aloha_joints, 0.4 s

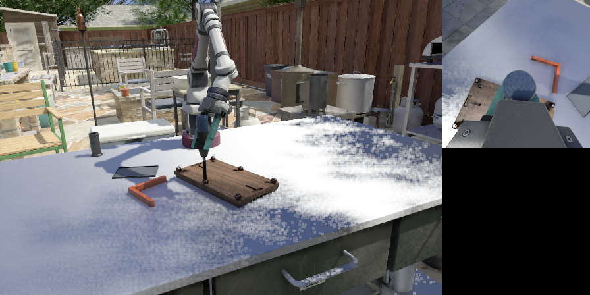R joints 7 33 102 -64 39 84, 475 -169 151, 29 -49 -82, -86 -52 0, 34. Camera 1343 -471 444, -88 37 -31, 40 92 -3
[0.122, 0.569, 1.785, -1.111, 0.688, 1.469, 0.42]

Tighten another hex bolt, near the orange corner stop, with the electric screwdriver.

[0.124, 0.568, 1.784, -1.113, 0.689, 1.471, 0.00]
